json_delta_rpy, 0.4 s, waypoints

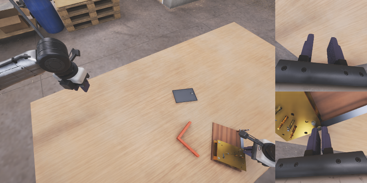R 227 -553 58, -2 -4 -100, 85 -53 1, 7. L 451 251 275, 0 1 -100, -12 -99 -1, 32. Base. Head 2 62. Camera 224 2 672, 47 2 -88, 3 -100 0

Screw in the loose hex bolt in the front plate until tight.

{"right": {"position": {"x": -2.0, "y": 1.9, "z": 0.0}, "rotation": {"roll": 0.0, "pitch": 0.0, "yaw": -10.0}, "grip": 0.13}, "left": {"position": {"x": 0.5, "y": -0.1, "z": 0.4}}, "base": {"forward": 0.1, "left": 0.0, "turn_left": 0.0}, "head": {"pan": -0.1, "tilt": -0.1}}
